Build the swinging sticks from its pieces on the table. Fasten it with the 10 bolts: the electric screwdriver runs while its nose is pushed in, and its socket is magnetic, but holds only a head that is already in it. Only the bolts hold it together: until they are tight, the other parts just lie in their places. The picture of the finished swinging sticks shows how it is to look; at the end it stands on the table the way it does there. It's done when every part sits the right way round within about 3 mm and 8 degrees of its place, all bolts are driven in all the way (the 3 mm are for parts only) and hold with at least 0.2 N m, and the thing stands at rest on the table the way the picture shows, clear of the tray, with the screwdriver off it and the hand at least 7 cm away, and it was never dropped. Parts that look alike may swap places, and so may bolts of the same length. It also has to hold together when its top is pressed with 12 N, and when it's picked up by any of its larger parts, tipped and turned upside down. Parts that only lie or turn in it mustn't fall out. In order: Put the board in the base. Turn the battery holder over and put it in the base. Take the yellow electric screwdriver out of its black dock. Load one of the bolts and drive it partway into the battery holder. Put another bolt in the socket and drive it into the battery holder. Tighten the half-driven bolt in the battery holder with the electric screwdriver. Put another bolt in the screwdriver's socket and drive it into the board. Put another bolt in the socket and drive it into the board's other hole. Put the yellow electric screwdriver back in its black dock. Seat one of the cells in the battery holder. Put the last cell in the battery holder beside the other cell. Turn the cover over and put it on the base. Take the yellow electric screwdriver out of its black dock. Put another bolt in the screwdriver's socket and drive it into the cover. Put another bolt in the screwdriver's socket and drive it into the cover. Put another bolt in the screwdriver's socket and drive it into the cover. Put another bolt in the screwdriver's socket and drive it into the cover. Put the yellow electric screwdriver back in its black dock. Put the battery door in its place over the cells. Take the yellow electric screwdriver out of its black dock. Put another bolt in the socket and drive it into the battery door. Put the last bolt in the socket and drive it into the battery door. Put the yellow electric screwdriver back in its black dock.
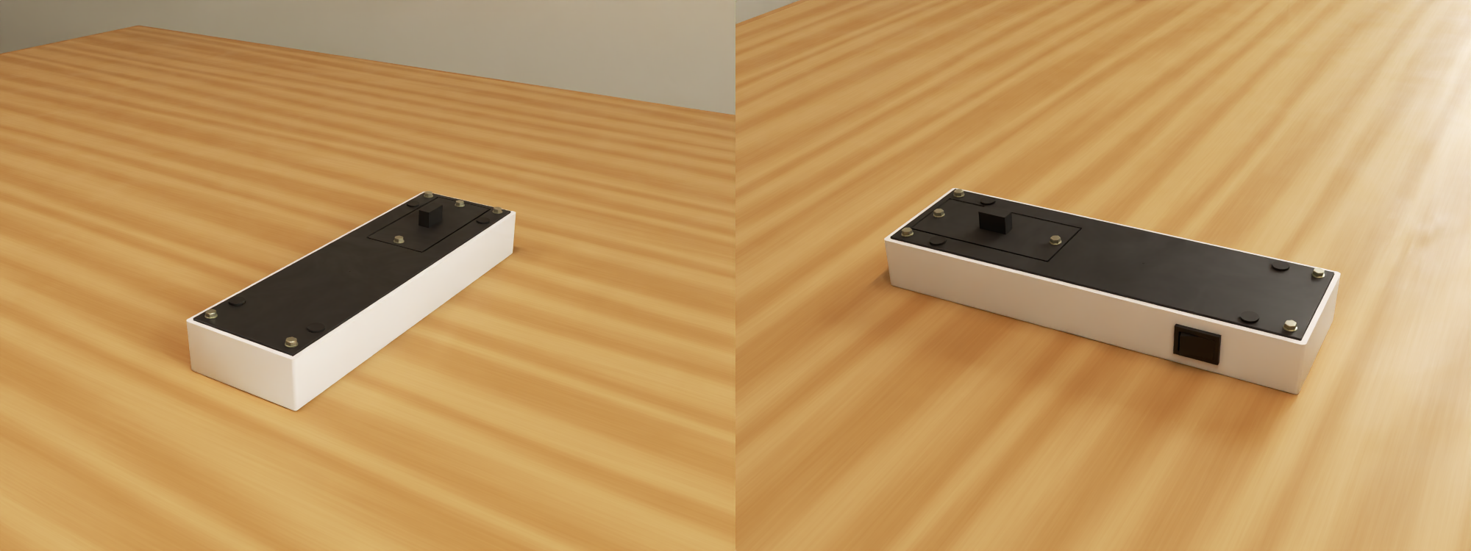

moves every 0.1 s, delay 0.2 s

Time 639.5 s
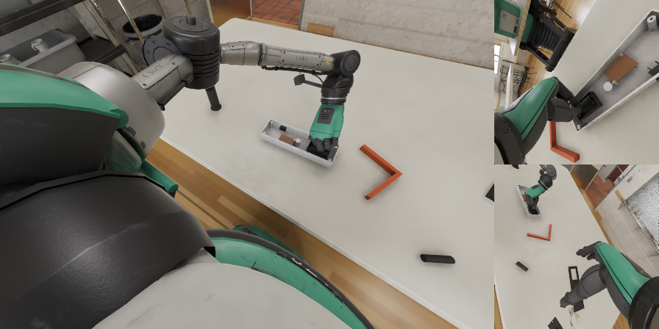C560 R632543249499600500490500599096t515488623i521602625m504606625r487606621l472604602e606552174 L548611331534594495553485583000t511456624i517450625m506456569r490459561l479460555e470539337 E535554

Lt506510505m500501504r500501504l500501503
Lt511474485i505521485m500501501r500501502l500501502
Lt507506503i498491503m500501503r500501502l501501502
Lm500500503r500500502l501500502
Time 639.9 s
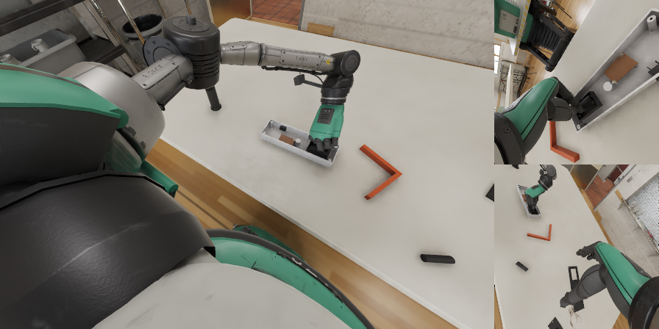C560 R632543249499600500490500599096t515488623i521602625m504606625r487606621l472605602e606552174 L548611331534594495553485583000t508451622i518458622m506456568r490459560l478460555e470539337 E535554

Lt511474485i505520486m500501502r500500501l500500501
Lm500500498r500499498l500499498
Lt510475485i504520486m500500497r500500497
Lt510477486i504517488m500500497r500500497
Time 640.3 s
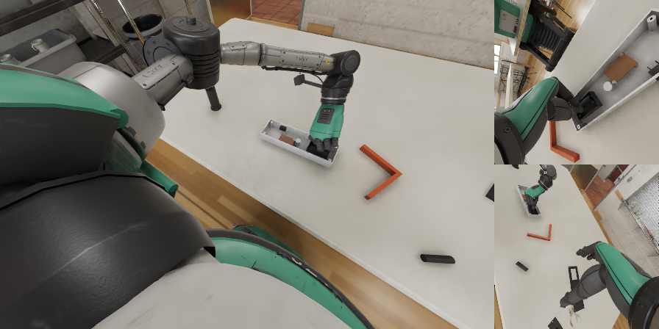C560 R632543249499600500490500599096t515488623i521602625m504606625r487606621l472604602e606552174 L548611331534594495553485583000t508449621i519461621m506456570r490459563l479461557e470539337 E535554

Lt510478487m500500497r500500497l500499498
Lm500500497l500499498
Lt510479488r500499497l500499498
Lm500500498l500499498
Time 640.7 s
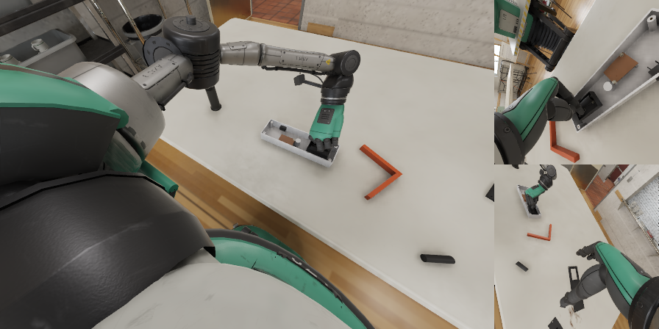C560 R632543249499600500490500599096t515488623i521602625m504606625r487606621l472604602e606552174 L548611331534594495553485583000t509444618i520465618m506454567r490459559l479459554e470539337 E535554

hold
Lr499499499
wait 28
L500501500
L500502500
hold
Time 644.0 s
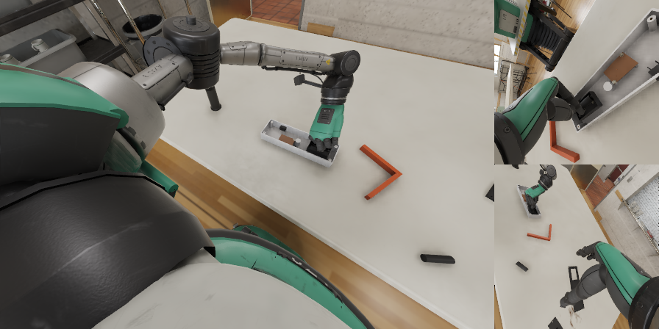C560 R632543249499600500490500599096t515488623i521602625m504606625r487606621l472604602e606552174 L548611331534594495553485583000t508444618i520466618m506452566r489458556l478458551e470539337 E535554

L500501499
L500501499
L499502500
hold
